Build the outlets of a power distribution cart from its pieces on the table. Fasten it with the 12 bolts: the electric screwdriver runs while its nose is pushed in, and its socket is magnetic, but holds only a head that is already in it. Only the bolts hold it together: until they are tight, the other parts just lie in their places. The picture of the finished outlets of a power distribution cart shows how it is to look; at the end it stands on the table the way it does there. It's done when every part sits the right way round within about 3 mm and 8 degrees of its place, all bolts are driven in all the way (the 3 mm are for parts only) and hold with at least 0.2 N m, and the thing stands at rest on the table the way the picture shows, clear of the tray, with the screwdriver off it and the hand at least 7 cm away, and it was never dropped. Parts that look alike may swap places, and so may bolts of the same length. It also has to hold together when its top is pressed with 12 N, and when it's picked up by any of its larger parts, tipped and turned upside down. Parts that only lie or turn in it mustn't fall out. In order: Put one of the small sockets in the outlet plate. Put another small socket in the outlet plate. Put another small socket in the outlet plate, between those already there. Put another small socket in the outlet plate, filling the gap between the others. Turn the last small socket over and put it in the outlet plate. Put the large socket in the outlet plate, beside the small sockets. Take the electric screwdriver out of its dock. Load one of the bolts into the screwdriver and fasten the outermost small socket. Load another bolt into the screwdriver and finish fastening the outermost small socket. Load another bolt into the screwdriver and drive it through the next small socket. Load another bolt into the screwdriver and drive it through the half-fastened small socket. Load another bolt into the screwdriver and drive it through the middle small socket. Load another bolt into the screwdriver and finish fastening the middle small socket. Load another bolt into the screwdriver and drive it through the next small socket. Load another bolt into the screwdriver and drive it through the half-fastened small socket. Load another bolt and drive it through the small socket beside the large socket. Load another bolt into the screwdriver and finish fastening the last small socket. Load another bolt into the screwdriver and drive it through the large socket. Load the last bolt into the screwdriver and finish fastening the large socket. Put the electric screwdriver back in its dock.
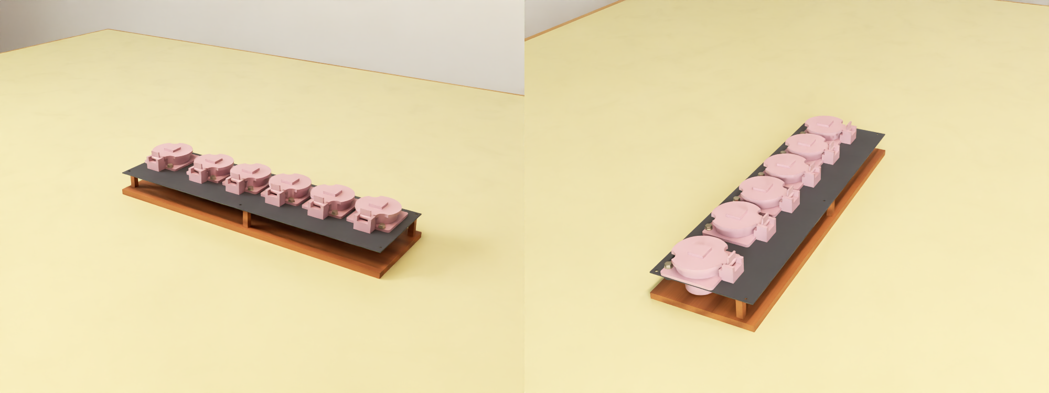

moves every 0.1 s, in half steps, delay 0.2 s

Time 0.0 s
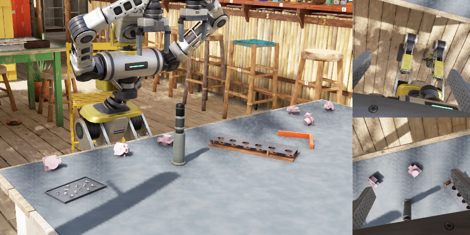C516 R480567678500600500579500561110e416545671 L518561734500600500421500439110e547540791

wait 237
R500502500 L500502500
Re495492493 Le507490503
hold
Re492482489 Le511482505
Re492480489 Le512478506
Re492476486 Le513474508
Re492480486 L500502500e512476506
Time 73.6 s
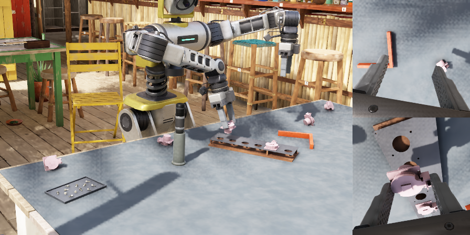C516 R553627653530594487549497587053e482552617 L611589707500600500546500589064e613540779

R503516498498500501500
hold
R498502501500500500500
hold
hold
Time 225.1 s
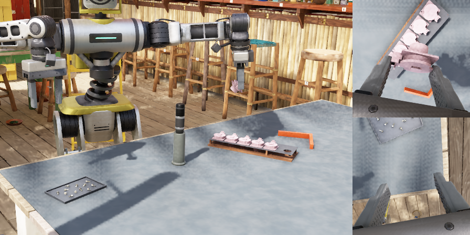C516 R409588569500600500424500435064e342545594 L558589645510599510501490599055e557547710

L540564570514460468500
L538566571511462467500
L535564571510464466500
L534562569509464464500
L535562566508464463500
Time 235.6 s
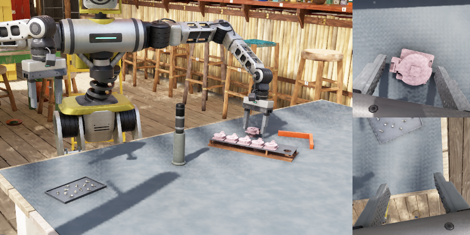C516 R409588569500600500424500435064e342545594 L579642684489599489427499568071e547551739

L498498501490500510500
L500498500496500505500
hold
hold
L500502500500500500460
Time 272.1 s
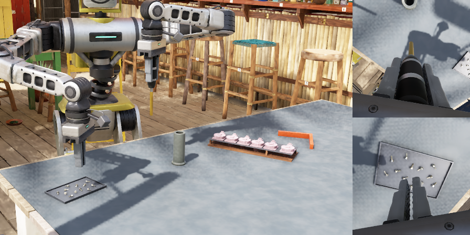C516 R435628553500600500484500401006e371561584 L482578613500600500461500408030e540535654

R502516506500442500500
R500518507500442500500
R500518510500442500500
R499518508500440500500
R500518507500440500500
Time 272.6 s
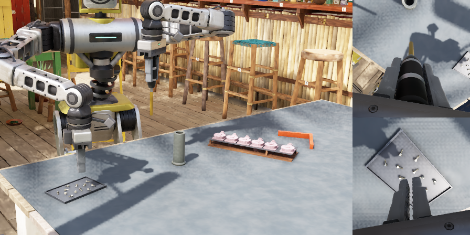C516 R435633555500600500539500408006e371562584 L482578613500600500461500408030e540535654

R500518507500442500500
R500518507500442500500
R499516506500448500500
R501514504500456500500
R501510504500468500500
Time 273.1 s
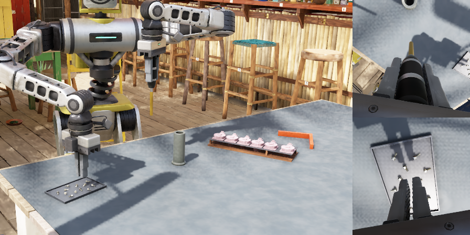C516 R435638557500600500582500442006e371564585 L482578613500600500461500408030e540535654

R500506503500482500500
R500502500500492500500
hold
hold
hold
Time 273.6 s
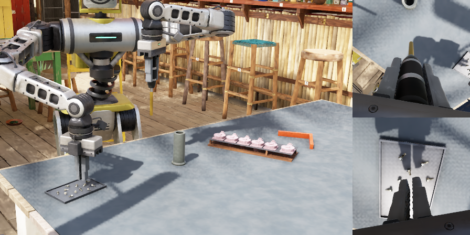C516 R435640558500600500594500465006e371565585 L482578613500600500461500408030e540535654

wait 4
R500504500
R500508500
R498516501500498500500
R500522503
R500522503
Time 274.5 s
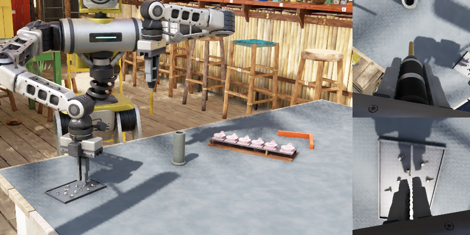C516 R435641557500600500594500465006e372565585 L482578613500600500461500408030e540535654

R500518500
R500514500
R500512500
R500508500
R500504500
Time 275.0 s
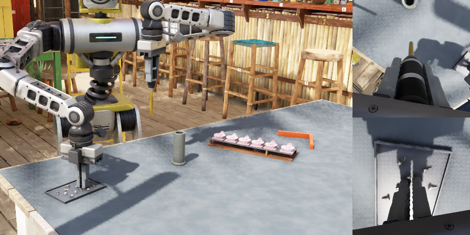C516 R435646558500600500594500466006e372568585 L482578613500600500461500408030e540535654

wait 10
R500502500
hold
R500500500
hold
hold
hold
hold
R500500500500500500494
hold
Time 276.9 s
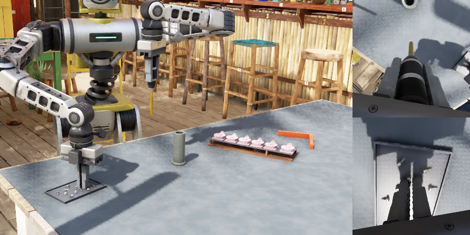C516 R435647558500600500594500466006e373568585 L482578613500600500461500408030e540535654

hold
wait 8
R500498500
R500494500
R500486503502500499500
R502476506502502496500
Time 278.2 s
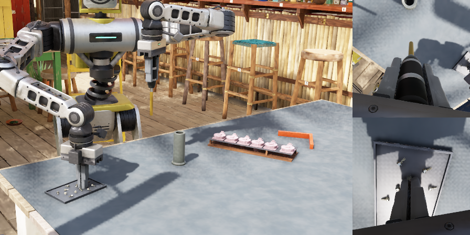C516 R435646558500600500594500466002e373568585 L482578613500600500461500408030e540535654

R509466513506504491500
R524460527513510484500
R537462545519516474500
R550466563527520466500
R555470574534522461500
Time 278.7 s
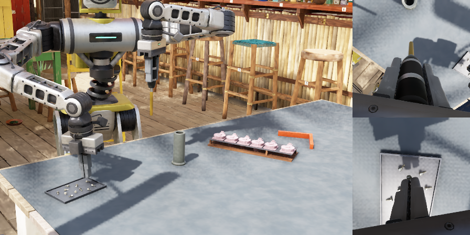C516 R439638562510599506592494460002e369566585 L482578613500600500461500408030e540535654

R556470575535524460500
R556468575538522461500e473524514
R558466574541522461500
R557466573543520464500
R557466573544518466500
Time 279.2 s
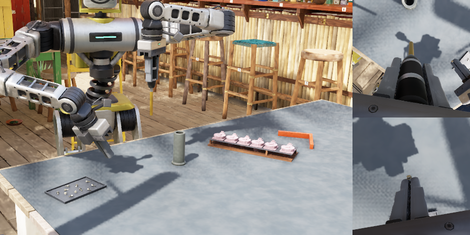C516 R454629582547583529576479438002e361571588 L482578613500600500461500408030e540535654

R558464572546516465500
R558464572546514465500
R555464571546512468500
R552466566545510470500
R547474555539508475500
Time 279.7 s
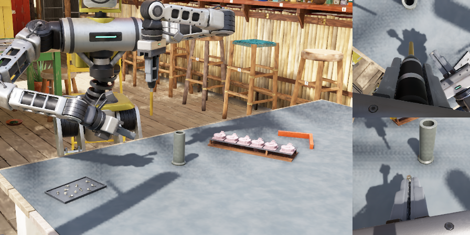C516 R470620601575547548559488420002e360583594 L482578613500600500461500408030e540535654

R540484543526504481500
R530490532515502490500
R518496519507502495500
R509500509
hold
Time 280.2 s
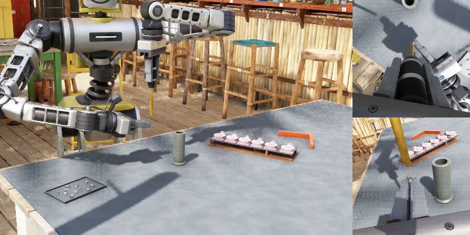C516 R481615613583519552553500416002e365596600 L482578613500600500461500408030e540535654

hold
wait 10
L498502501
L498506501
L497512502
L497514502
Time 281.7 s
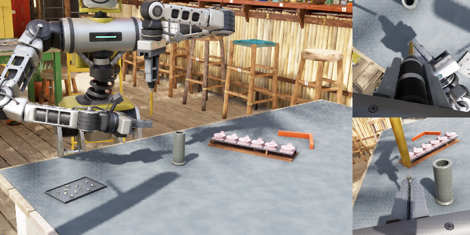C516 R481615614583519552553500415002e365596601 L482578613500600500461500408030e540535654

L498514501
L500510500
L500508500500504500500
L500504500500518500500
L500502500500546500500e500500500
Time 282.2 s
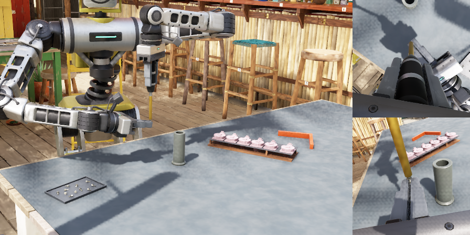C516 R481615614583519552553500415002e365596601 L481582613500600500461500408030e540536654

R500498500 L500500500500574500500
L500500500500590500500
L500500500500594500500
L500498500500596500500
L501498502500592500500
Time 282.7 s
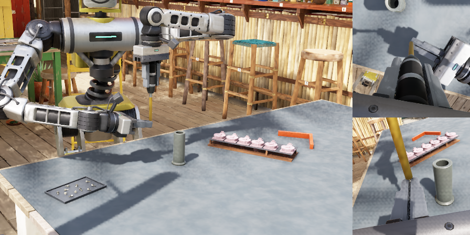C516 R481615614583519552553500415001e365596601 L481583613500600500421500438030e540538653

L500498500500578500500
L500500500500548500500
L500500500502488499500e498492501
Re501496494 L500500500500434497500
L500500500499410498500
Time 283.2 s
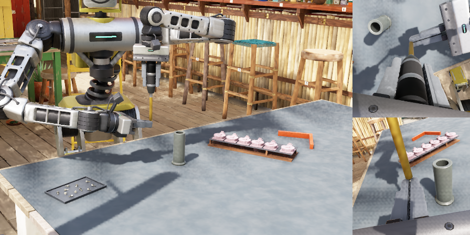C516 R481615614583519552553500415001e365596601 L481583613500600500400500506030e540541652

L500500500500404500500
L501502502500404500500
L500500500500406500500
L500500500500418500500
L500500500500438500500
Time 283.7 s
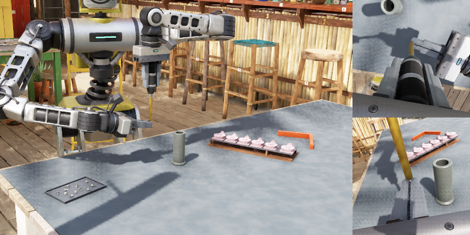C516 R481615614583519552553500415001e365596600 L481583613500600500424500435030e540538653

L500500500500466500500
hold
hold
hold
hold
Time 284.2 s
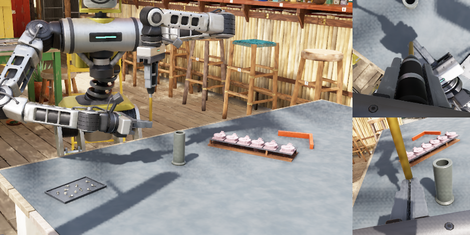C516 R481615614583519552553500415002e365596600 L481583613500600500462500408030e540537653

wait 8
R500498500502500499515
R500500500500500500510
hold
hold
L499494498
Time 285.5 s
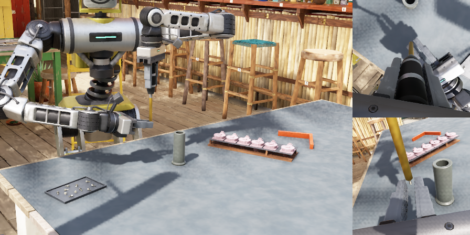C516 R481615614583519552553500415012e365596600 L481583613500600500461500408030e540537653

R499500498 L500488500
R496498498 L502484503
R490498493 L514484512
R481500484497498502503 L528488522
R468506469487498506500 L545498536e534500552
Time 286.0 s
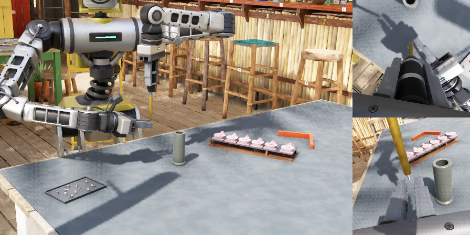C516 R481615613583519552553500415012e365595600 L482581614500600500461500408030e540536654

R458510454475496513496 L559510549
R449520443465494520500 L569518559
R445528433457490526500 L575522564
R443534430453488531500 L575524564
R441532427452486532500 L577524563
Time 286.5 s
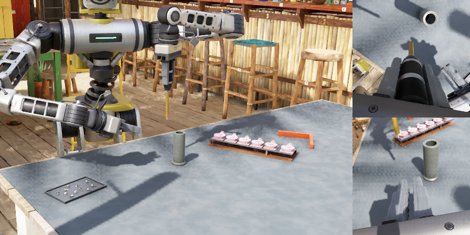C516 R470618602578540549557489419008e359588596 L497583626500600500461500408030e550538669

R441532427453482534500 L578524562e522520614
R440532430453480534500 L580522564
R440532430456478534500 L576522566
R438530426458476537500 L575520567
R438526426461476538500 L575520564
